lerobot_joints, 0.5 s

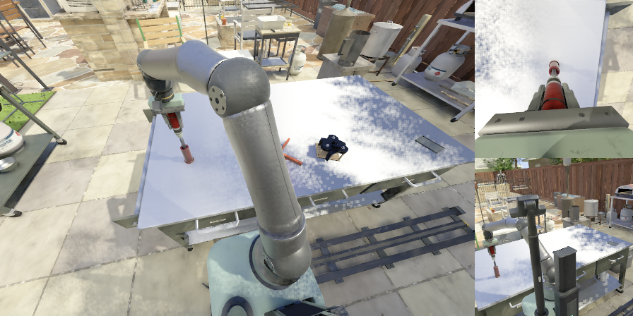R joints -17 29 14 77 -7 75 34, 549 258 234, 0 0 -100, 3 100 0, 33. Torso joints 407. Base. Head -13 52. Camera 6 133 652, 60 -14 -78, -23 -97 0
{"j1.pos": -17.4, "j2.pos": 28.7, "j3.pos": 14.4, "j4.pos": 77.0, "j5.pos": -7.4, "j6.pos": 75.0, "j7.pos": 33.7, "grip.pos": 30, "t1.pos": 407.3, "forward.pos": 0.0, "left.pos": 0.0, "turn_left.pos": 0.0, "pan.pos": -13.4, "tilt.pos": 51.7}

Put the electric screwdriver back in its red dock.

{"j1.pos": -17.4, "j2.pos": 30.6, "j3.pos": 13.8, "j4.pos": 82.8, "j5.pos": -7.9, "j6.pos": 67.2, "j7.pos": 34.1, "grip.pos": 21, "t1.pos": 407.4, "forward.pos": 0.0, "left.pos": 0.0, "turn_left.pos": 0.0, "pan.pos": -13.4, "tilt.pos": 51.7}
